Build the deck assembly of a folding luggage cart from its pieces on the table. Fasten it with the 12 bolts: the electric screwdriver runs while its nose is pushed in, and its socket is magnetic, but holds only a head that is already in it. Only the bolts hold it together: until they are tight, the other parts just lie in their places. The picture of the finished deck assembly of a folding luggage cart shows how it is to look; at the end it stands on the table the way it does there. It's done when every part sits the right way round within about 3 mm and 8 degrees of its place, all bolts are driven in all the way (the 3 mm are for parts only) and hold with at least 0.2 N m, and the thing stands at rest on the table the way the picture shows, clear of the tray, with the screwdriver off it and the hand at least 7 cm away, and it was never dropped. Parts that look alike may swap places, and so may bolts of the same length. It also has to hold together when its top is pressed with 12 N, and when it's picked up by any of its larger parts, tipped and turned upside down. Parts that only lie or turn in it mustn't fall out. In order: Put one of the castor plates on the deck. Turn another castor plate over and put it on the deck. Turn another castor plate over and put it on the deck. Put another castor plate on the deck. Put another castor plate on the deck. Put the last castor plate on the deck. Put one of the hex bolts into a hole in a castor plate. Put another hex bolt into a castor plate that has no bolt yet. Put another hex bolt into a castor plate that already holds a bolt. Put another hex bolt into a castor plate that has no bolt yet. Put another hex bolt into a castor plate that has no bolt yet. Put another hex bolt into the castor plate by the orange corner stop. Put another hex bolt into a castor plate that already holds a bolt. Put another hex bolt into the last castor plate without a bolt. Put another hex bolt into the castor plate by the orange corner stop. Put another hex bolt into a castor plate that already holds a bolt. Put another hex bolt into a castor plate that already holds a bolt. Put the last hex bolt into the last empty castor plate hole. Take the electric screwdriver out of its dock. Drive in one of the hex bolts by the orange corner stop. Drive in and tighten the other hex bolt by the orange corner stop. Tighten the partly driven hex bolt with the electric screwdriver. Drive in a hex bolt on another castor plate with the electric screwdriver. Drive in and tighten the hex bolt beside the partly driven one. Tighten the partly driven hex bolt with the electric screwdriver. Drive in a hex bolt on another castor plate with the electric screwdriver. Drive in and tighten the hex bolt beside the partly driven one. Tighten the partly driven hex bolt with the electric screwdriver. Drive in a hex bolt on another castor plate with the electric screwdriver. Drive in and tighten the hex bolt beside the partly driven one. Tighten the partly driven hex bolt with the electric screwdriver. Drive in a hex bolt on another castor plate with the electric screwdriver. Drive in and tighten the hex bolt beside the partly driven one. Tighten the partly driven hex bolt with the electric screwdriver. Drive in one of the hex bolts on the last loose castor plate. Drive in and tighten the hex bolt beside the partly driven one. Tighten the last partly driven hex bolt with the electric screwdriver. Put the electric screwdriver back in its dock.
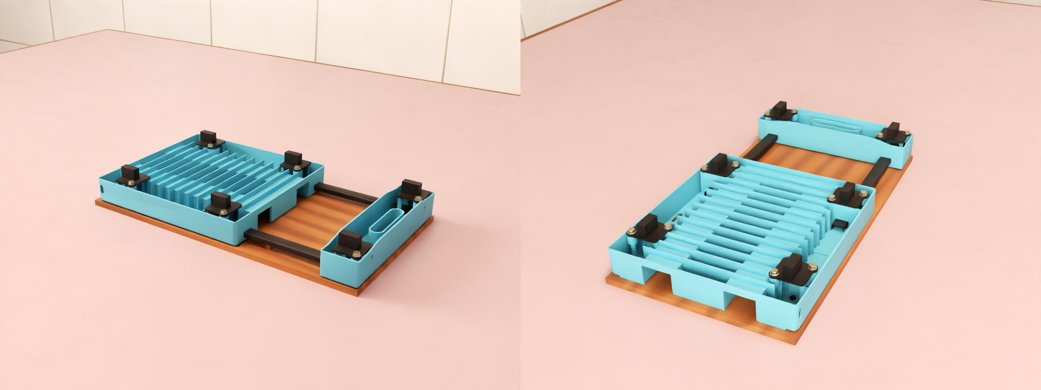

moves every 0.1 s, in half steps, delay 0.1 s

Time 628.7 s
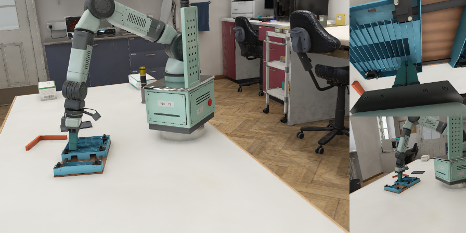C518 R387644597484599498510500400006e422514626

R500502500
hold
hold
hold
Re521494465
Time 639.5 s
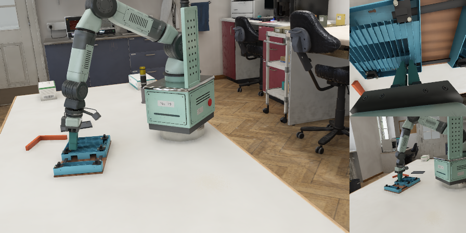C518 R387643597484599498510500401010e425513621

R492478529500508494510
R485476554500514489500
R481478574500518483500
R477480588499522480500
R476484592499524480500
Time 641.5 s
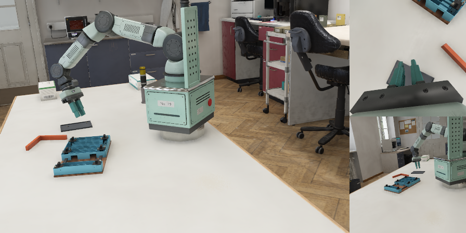C518 R374637686537588471438500421020e417534696

R503532583490520487500
R501532561490514492500
R502530544494510493500
R501524524497506497500
R501518509
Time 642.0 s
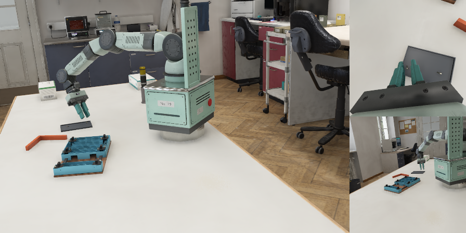C518 R375645703540582459428500430020e418555704

R499512502
R500508500
hold
hold
hold
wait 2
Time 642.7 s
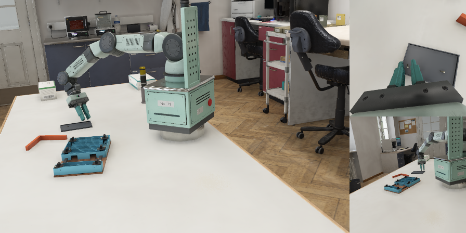C518 R375647704540582459428500431020e418558705

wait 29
R501500498500500500491
R503502499
R505506498
R505508498
R505508498
R504510500
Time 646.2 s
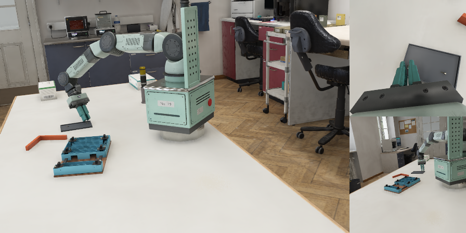C518 R376648703540582459428500431011e419558705

R502510501
R500508500
R500506500
R500504500
R500504500
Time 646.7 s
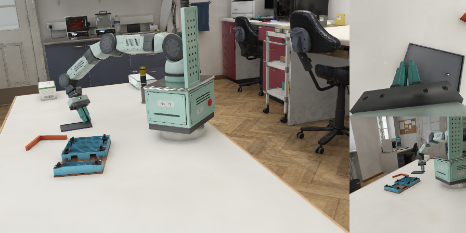C518 R377650703540582459428500431011e419559705

hold
R500502500500500500489
hold
hold
hold
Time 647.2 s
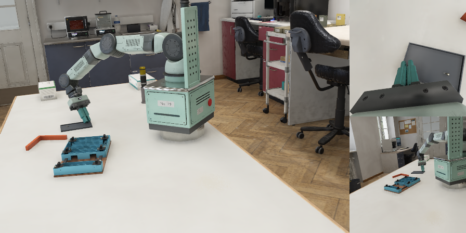C518 R376651703540582459428500431006e419559705

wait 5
Re491498485
hold
hold
R500500500
R500498500
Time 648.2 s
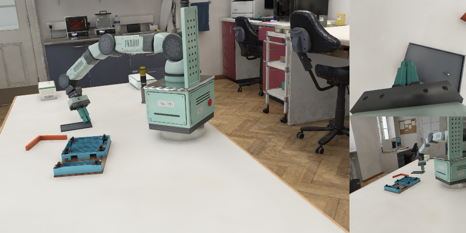C518 R376651703540582459428500431006e417559703

R501492498500504500500
R500486496500506500500
R502486490500514500500
R502492484501524498500
R501496481500532500500
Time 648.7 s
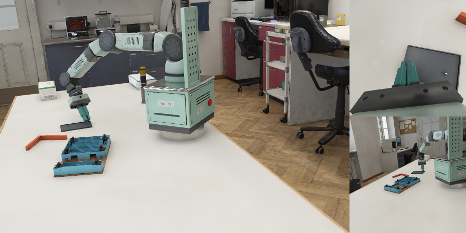C518 R377648702537582456423500436006e418555704

R504498480500534500500
R505498478500536500500
R503500477500536500500
R505500478500536500500
R505498478499536502500
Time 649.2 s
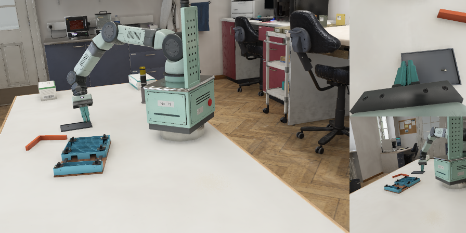C518 R377648696521582447407501464006e422546708

R504498480499536502500
R503500482500534500500
R502506486500526500500
R500510489500516500500
R500512494498508499500
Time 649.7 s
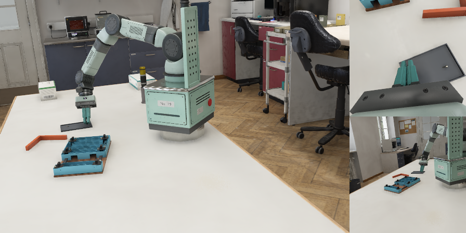C518 R378649691505582443400500491006e426538711

R499510497
R500506500
R500504500
hold
hold
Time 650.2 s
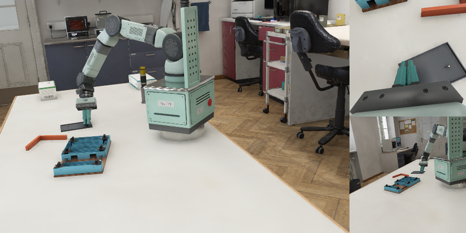C518 R378651691504582442400501493006e426539712

hold
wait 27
R500502500502500501514
R500502500502500501505
hold
hold
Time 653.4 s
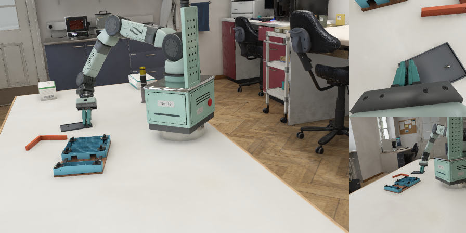C518 R378651691504582443400500493014e426539712

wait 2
R501500498
hold
R501496498
R500490500498500499500
R500482500496500500500
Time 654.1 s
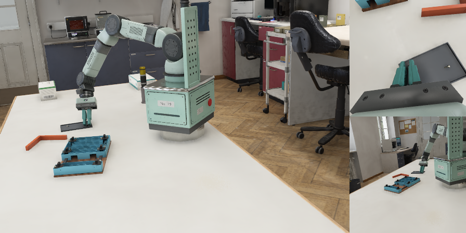C518 R378650691504582443400500493011e426539712

R499476502489500500500
R499472502481500499509
R499474504473500498500
R497480503468500498500
R499488504465500497500
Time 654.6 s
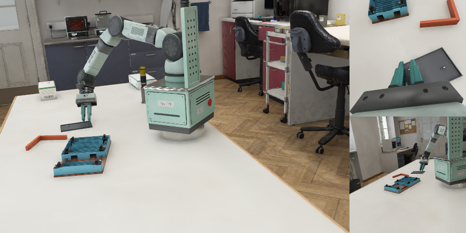C518 R378644691505572431400500493020e428541715

R499496504465500497500
R498500506465500497500
R499504504467500497500
R499508502475500498500
R499512502483500500500
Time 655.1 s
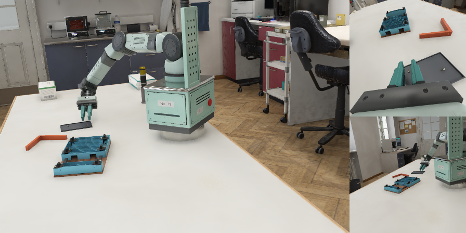C518 R378643692506548412400501493020e430560720

R499514502
R500514500496500500500
R500510500
hold
R500502500
